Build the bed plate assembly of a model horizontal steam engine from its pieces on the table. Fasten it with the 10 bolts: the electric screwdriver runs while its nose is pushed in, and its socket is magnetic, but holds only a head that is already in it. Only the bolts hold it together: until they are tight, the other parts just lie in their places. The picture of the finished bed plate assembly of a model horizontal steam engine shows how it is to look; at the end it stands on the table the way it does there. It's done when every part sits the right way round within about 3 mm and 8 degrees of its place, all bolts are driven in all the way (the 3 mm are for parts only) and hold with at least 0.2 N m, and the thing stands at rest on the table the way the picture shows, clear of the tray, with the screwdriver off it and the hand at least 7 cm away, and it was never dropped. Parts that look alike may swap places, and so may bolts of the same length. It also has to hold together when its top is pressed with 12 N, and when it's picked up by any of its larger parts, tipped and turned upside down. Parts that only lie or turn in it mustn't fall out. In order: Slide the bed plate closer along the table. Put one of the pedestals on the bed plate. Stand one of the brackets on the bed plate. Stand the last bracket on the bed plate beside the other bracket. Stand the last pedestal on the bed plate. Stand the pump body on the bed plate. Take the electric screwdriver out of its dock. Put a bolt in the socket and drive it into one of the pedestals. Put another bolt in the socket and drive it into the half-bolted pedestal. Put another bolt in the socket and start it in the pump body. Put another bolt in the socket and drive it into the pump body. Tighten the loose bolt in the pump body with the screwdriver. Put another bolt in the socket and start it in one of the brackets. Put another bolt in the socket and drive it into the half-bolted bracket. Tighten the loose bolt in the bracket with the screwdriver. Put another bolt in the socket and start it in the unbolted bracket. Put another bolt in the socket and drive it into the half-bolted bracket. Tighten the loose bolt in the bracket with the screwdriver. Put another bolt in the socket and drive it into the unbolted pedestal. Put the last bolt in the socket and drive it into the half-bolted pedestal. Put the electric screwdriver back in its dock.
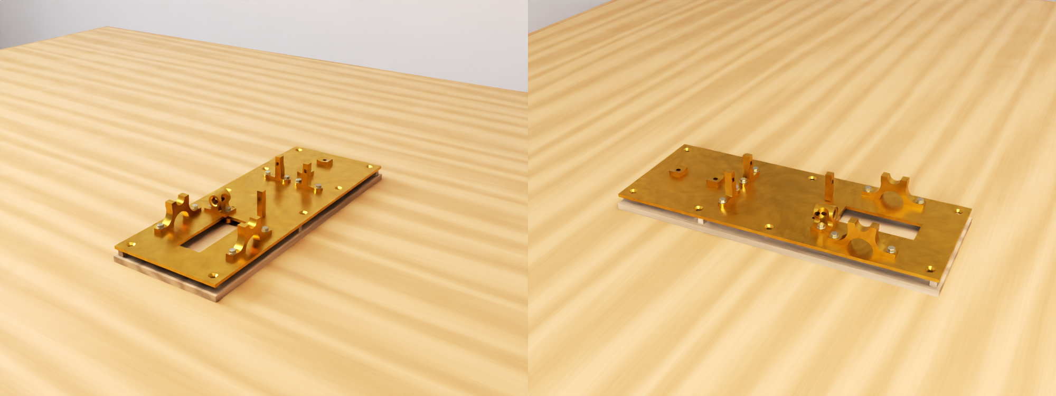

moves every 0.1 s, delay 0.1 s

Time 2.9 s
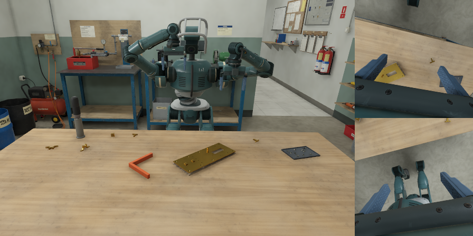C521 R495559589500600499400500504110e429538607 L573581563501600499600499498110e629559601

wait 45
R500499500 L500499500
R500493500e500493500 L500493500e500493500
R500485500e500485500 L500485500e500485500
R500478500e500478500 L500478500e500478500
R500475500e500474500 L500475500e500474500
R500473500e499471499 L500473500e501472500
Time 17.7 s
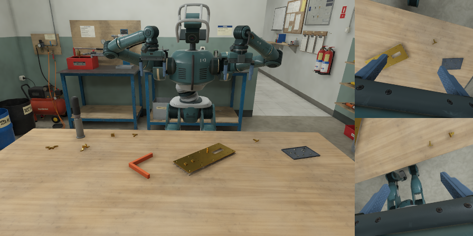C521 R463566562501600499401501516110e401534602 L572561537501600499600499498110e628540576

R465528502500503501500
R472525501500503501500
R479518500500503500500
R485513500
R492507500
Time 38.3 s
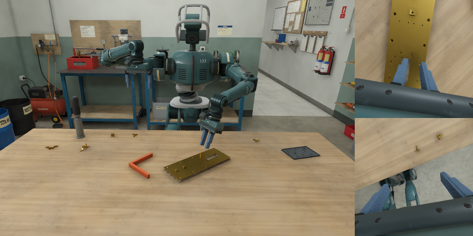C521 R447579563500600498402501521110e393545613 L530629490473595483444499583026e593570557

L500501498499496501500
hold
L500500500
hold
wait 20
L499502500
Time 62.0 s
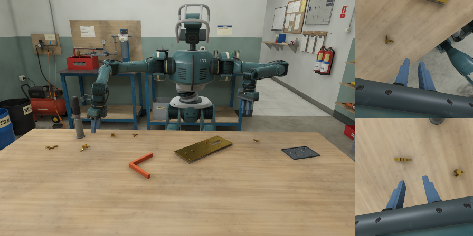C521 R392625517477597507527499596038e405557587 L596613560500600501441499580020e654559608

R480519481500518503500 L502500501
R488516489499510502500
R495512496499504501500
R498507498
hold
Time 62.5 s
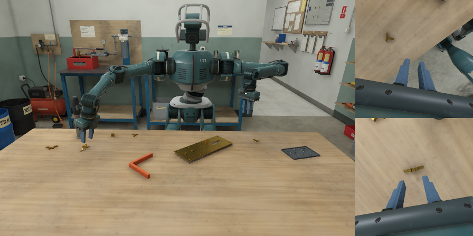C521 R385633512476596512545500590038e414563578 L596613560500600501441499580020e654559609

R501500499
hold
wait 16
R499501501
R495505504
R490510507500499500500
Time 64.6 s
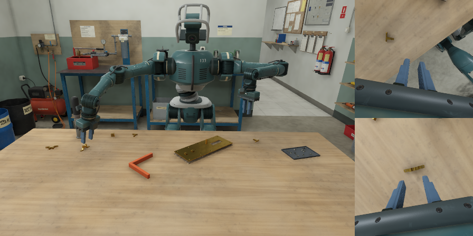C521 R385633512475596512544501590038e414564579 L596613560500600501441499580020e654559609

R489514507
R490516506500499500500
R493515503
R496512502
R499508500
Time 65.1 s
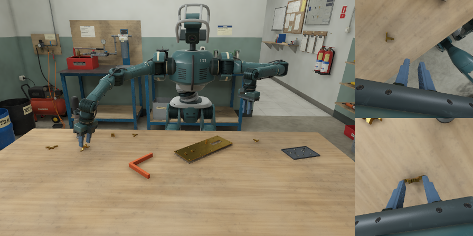C521 R380641515475596511543500590038e413568580 L596613560500600501441499580020e654559609

hold
R500501499
R500500500500500500462
R500500500
hold
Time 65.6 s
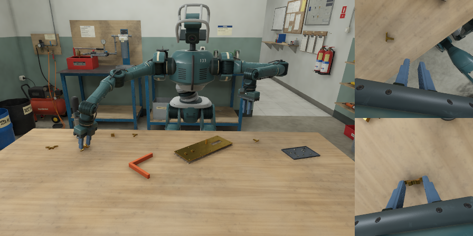C521 R380642515475596511543501590038e413569579 L596613560500600501441499580020e654559609

hold
hold
hold
hold
hold
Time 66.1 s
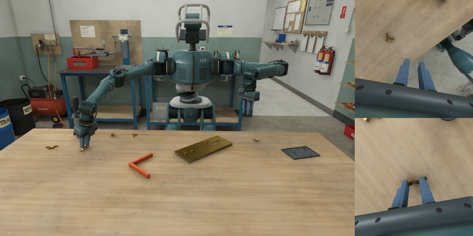C521 R380642515475596511543500590023e414569579 L596613560500600501441499580020e654559609

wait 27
R500495500
R500486501500499500500
R509479502500495500500
R525478503500489500500
R538479504500483500500
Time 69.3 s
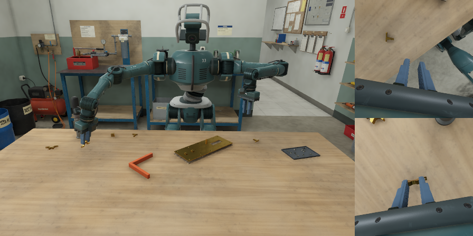C521 R383636515474596510538501593023e410565582 L596613560500600501441499580020e654559609

R544481506500479500500e485481517
R547483507500478499500 Le500499499
R550484506500477499500
R551487506501476499500e498490504
R552489505501476499500
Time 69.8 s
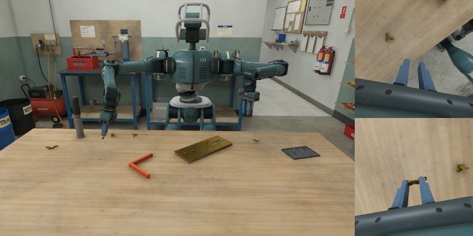C521 R411625518473596497493501600023e403555590 L596613560500600501441499580020e654559609

R553493506501476500500
R554495507500475500500
R554496508500475499500
R552496506500476499500
R552496505501476500500e513494486
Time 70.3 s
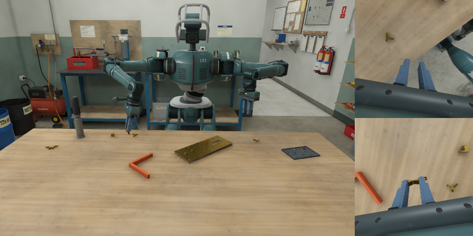C521 R439622521477596486452501588023e405553588 L596613560500600501441499580020e654559609

R553498505501475500500 Le500497499
R554500506500475499500
R554501508500475499500
R553502509501475500500
R552500507500475500500
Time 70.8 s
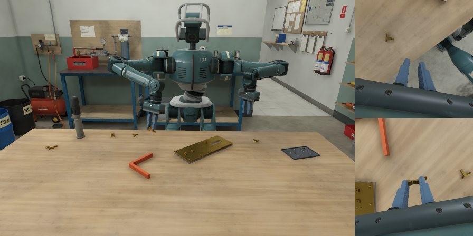C521 R472622525487596477414500551023e416550577 L596614560500600501441499580020e654559608

R552501506500475499500
R552503507500475499500
R552504507500475500500
R553504506500475500500
R554504505501475499500
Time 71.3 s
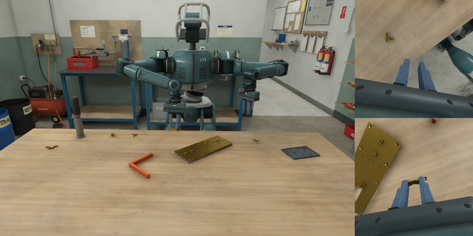C521 R502623529499596473400500505023e432552567 L596613560500600501441499580020e654559609

R553505505501475499500
R553506505500475500500
R554507506500476500500
R553507506500476499500
R548507506500477499500
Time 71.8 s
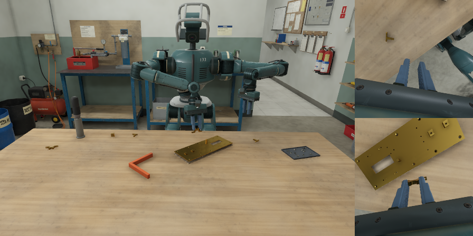C521 R532627533511597477409501459023e453556560 L596613560500600501441499580020e654559609

R538510506500481500500
R525515503499487500500
R513518502499493499500
R505516501
R501512501
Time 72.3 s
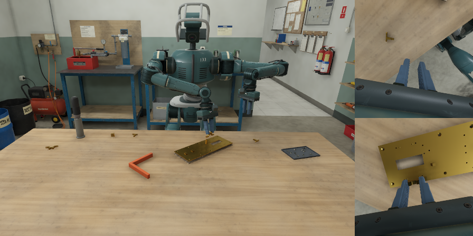C521 R544635535516597479420501440023e463562559 L596613560500600501441499580020e654559609

R501505500500500500500
hold
hold
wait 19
R500502500
R502504499
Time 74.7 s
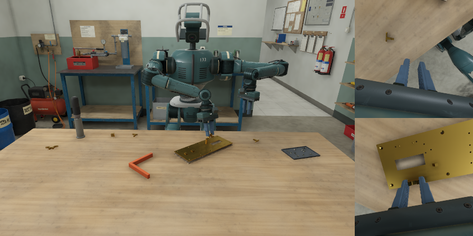C521 R544636535516597479420501440023e463562559 L596613560500600501441499580020e654559609

R503505499499501500500
R502504500
R500503500
hold
hold
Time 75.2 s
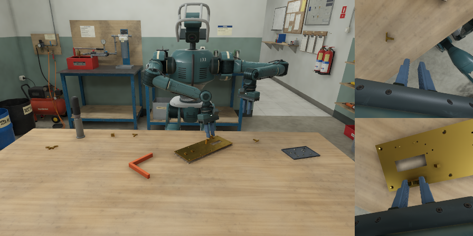C521 R545638535516596479419500441023e464564559 L596613560500600501441499580020e654559609

hold
hold
hold
hold
hold
hold
hold
hold
hold
hold
hold
hold
hold
hold
R501500500
hold
hold
hold
hold
hold
hold
hold
hold
hold
hold
hold
hold
hold
hold
hold
hold
hold
hold
R501501500
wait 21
R501501500500500500514
R501501500500500500509
hold
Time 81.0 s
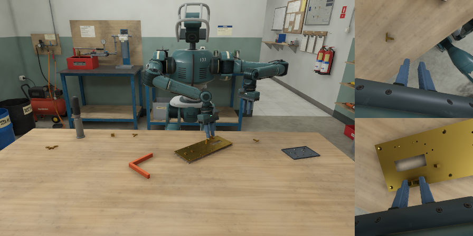C521 R545638535516596479419500441026e465564559 L596613560500600501441499580020e654559609

hold
hold
R499493502
R498486503
R497479505
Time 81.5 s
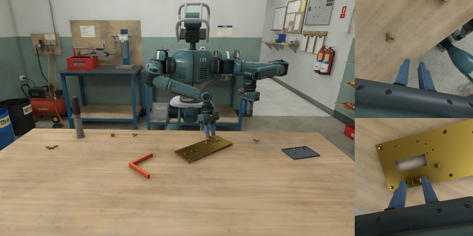C521 R545636536516596478419500441032e464562559 L596613560500600501441499580020e654559609

R497477506
R497480505
R498486503
R499493502
hold
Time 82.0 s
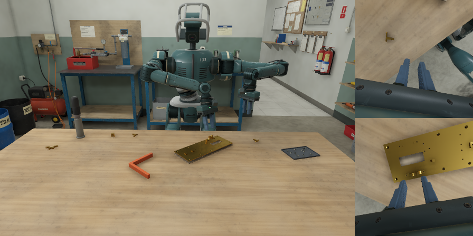C521 R544627538516596478419500441032e461557559 L596613560500600501441499580020e654559609

R500500500
hold
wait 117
R498499500
R490495502501502500500
R480490505501505501500
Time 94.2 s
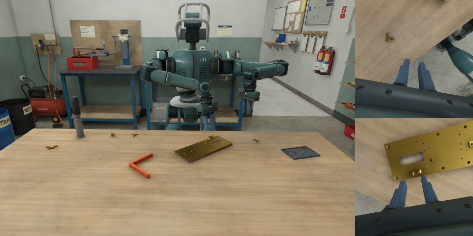C521 R543626538516596479419500441032e459556559 L596613560500600501441499580020e654559609

R470485508502508501500
R462482510503509501500
R456479511503511502500
R454477512503512502500
R455476513504512502500
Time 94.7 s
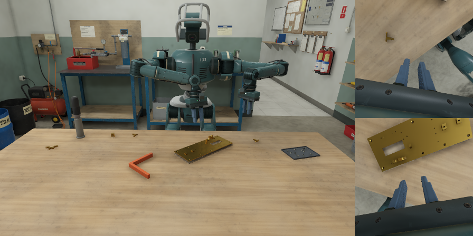C521 R523616543510598480410500456032e441549563 L596613560500600501441499580020e654559609

R456475515504512502500
R455475515504512501500
R453476514504512501500e461487526
R452475513504512501500
R452476513504512501500
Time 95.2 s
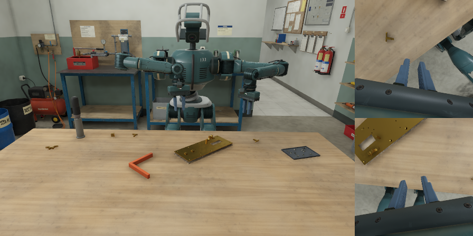C521 R501604550505599485403501475032e423543573 L596613560500600501441499580020e654559609

R452477513504512501500
R451478513505512501500
R453479513505512501500e470498537
R454479512504512501500
R454477511504511501500
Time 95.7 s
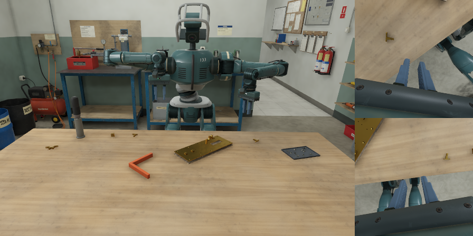C521 R472591557501600492400501500032e401542597 L596613560500600501441499580020e654559609

R456476510504511500500
R461478510504510500500
R468482509503509500500
R476487505502506500500
R483492502502504501500
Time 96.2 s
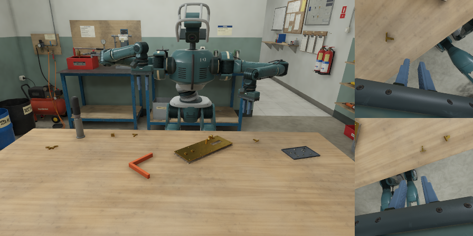C521 R451580562501600497402501519032e393545611 L596613560500600501441499580020e654559609

R491497501501502501500
hold
hold
hold
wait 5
B500499500
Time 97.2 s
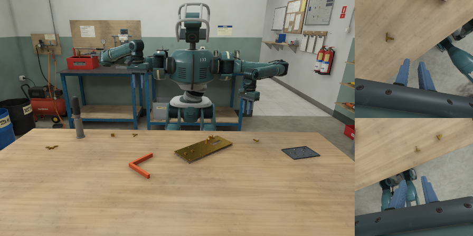C521 R447578563500600498402500521032e393545612 L596613560500600501441499580020e654559609

B500497500
B500494500
B500491500
B500488500
B500485501
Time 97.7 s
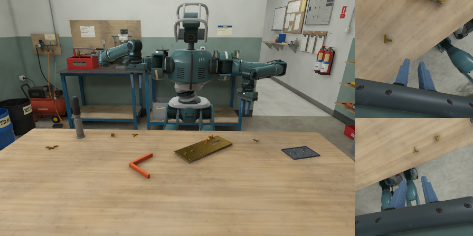C521 R444578563500600498402500521032e389545612 L592613560500600501441499580020e650559609

B500482501
B500480500
B500477500
B500475501
B501473501
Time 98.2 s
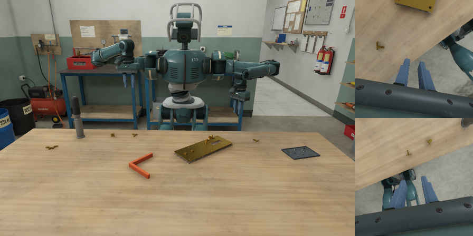C521 R432578563500600498402500521032e378545612 L581613561500600501440499580020e638559609

B501471500
B500469500
B500468501
R500499500 B500466501
B500464501
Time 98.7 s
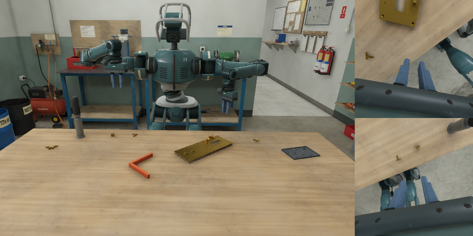C521 R415578563500600498402500521032e360545612 L564613561500600501440499580020e621559610

B500463501
B501463501
B501462501
B500461501
B500461501
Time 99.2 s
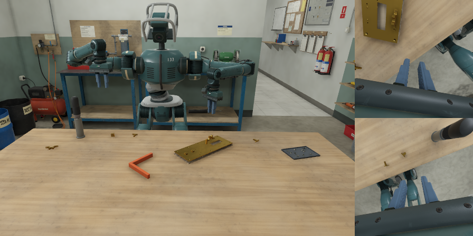C521 R394578563500600498402500520032e339545612 L543613562500600501440499580020e600559611

B500461501
B501461501
B501462500
B500463500
B500464501
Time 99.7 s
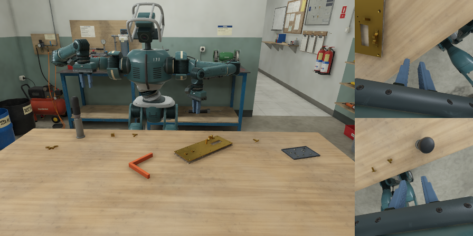C521 R373578563500600498402500520032e318545611 L522613562500600501440499580020e579559611

L500500500 B500464501
B501465501
B501467501
B500469501
B500471500
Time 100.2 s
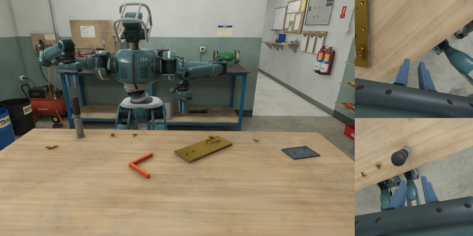C521 R355578562500600498402500520032e300545611 L503613562500600501439499580020e560559611

B500473500
B500475501
B500477501
B500479500
B500482500
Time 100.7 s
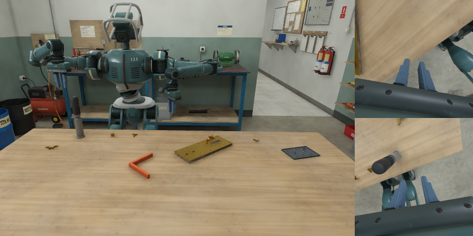C521 R341578562500600498402500520032e286545611 L490613563500600501439499579020e547559612

B500485501
B501488501
B501491500
B500493500
hold
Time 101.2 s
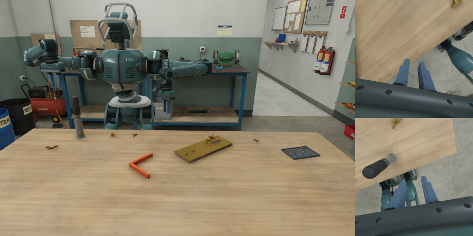C521 R335578562500600498402500520032e280545611 L484613562500600501439499579020e540559612

hold
hold
hold
hold
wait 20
L507502499499497501500
